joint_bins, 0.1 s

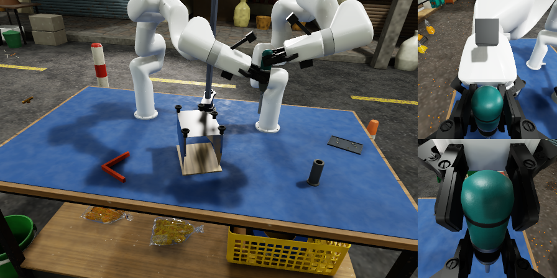R joints 63 16 -21 92 84 47 -95, 472 239 414, 0 94 -35, 100 0 0, 34. L joints -11 -6 -13 106 64 107 -109, 472 261 471, 0 -94 -34, -100 0 0, 42. Camera 1356 196 705, -84 -11 -53, -15 99 4

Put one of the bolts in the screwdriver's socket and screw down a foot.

128 128 128 128 128 128 128 70 128 128 128 128 128 128 128 172
